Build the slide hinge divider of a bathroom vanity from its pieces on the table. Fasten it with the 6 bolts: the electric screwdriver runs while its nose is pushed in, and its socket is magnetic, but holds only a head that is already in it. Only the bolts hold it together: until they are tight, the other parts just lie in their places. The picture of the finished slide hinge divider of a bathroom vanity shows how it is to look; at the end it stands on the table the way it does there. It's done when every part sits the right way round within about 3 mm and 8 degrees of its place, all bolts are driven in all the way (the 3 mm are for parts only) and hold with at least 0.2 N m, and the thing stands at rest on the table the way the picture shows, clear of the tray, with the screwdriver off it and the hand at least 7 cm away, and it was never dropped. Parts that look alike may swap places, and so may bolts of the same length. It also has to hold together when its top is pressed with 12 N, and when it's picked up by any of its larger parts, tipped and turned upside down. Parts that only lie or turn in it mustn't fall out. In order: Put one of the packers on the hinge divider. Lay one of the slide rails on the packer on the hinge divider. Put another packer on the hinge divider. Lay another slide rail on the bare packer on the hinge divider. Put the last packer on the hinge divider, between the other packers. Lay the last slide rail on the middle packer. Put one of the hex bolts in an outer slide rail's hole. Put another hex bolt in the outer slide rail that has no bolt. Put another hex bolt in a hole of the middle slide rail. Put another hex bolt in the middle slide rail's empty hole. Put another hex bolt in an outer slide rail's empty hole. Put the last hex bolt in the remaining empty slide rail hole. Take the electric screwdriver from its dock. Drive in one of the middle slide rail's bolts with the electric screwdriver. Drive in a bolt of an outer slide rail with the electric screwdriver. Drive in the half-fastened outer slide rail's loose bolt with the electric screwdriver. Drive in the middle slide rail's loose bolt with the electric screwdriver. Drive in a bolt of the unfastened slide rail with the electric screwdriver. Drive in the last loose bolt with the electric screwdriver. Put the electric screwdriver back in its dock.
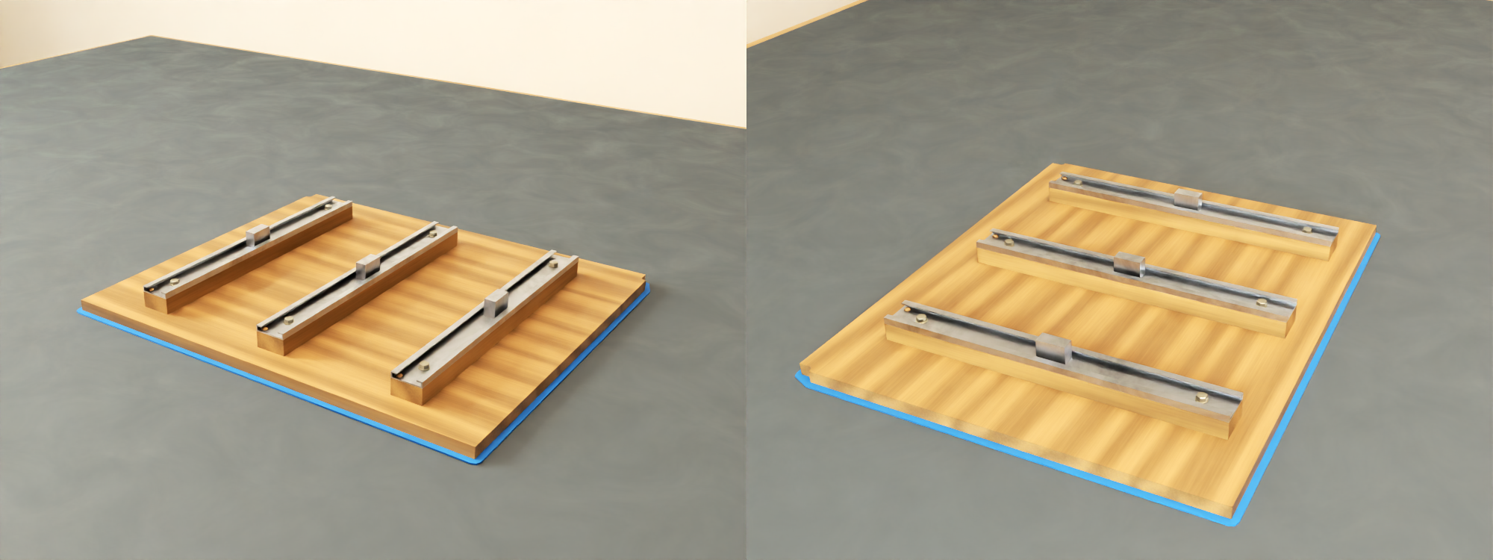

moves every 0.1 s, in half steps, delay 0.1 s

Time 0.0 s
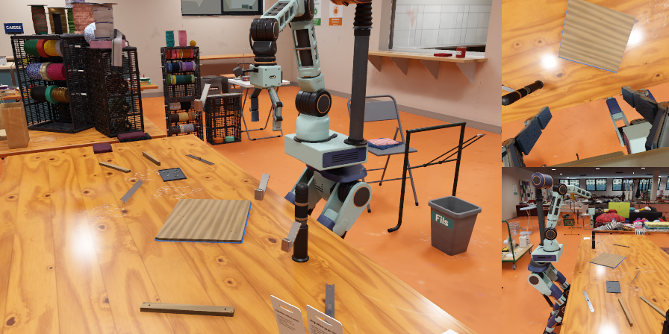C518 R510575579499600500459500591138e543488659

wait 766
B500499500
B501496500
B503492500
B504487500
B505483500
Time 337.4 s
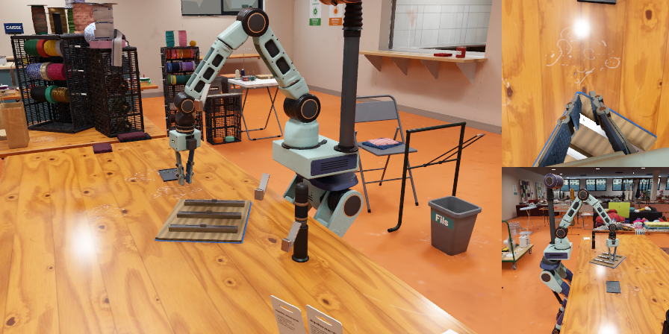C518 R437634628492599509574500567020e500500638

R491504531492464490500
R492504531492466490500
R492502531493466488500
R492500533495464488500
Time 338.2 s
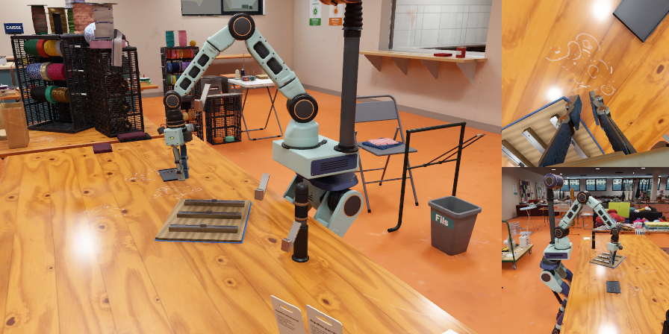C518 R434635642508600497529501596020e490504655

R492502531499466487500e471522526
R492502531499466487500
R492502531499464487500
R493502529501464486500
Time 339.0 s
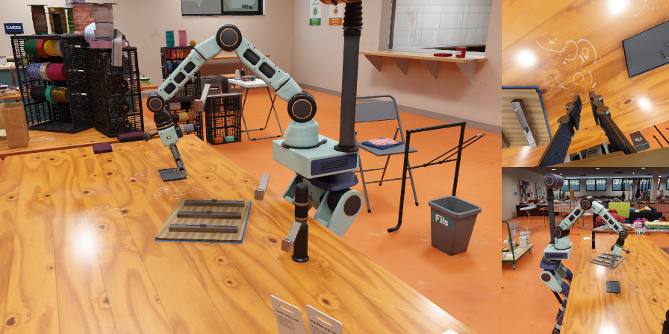C518 R431636656527596506477500597020e479514662

R492504531507466489500
R492504531507466489500
R492504531507464489500
R492502533509464490500
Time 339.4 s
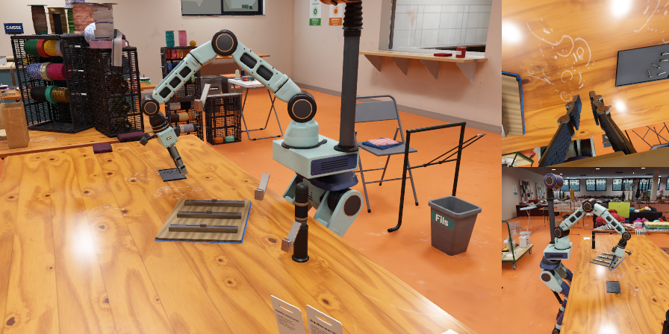C518 R429636663532593517452500588020e476519662

R494502534509464490500
R492502533509464490500
R492502533511466490500
R491500531512466493500
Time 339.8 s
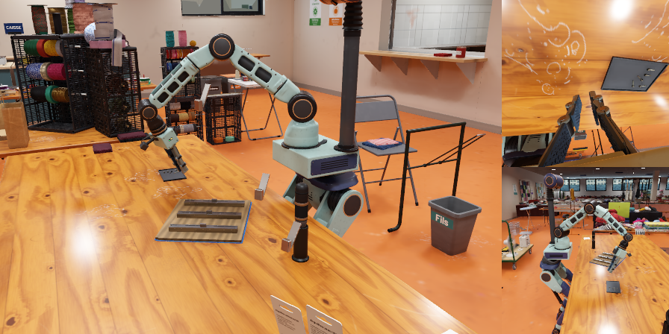C518 R428637670533589532430501571020e473522660

R492500533512464493500
R492502533512464495500
R492502533512464495500
R490502533512464495500
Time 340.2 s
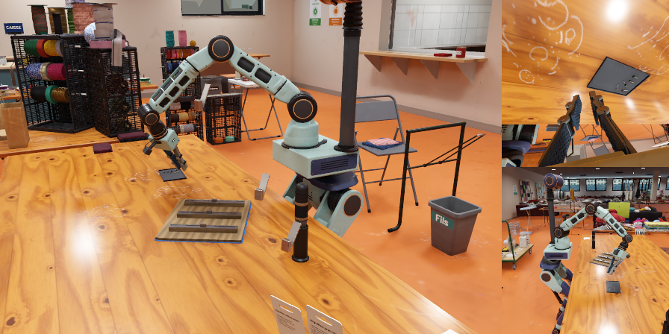C518 R426637677527584547414500550020e473522657

R490500533512466495500
R490500535513466497500
R490500533513464499500
R491500531513464499500e510488494
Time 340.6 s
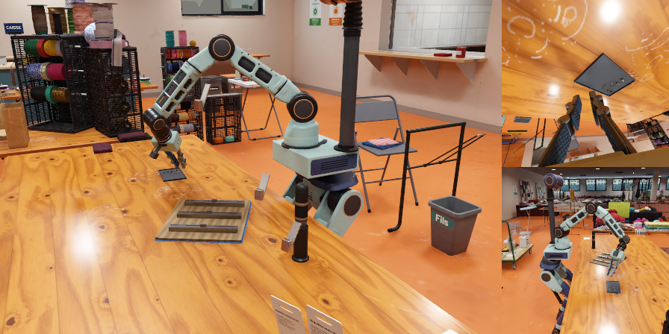C518 R424637685516578560403500526020e473521655

R492500533513464499500
R492502533515464499500
R491502531514466501500
R490502533514466501500
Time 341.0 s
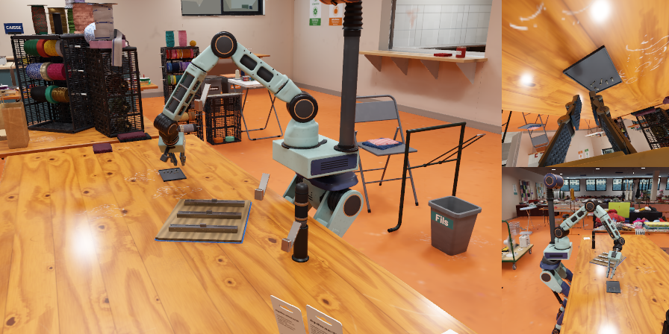C518 R422637692499572570400500498020e476519653

R490500533514464503500
R491500529512466503500
R493504527512468503500
R492510525509472504500
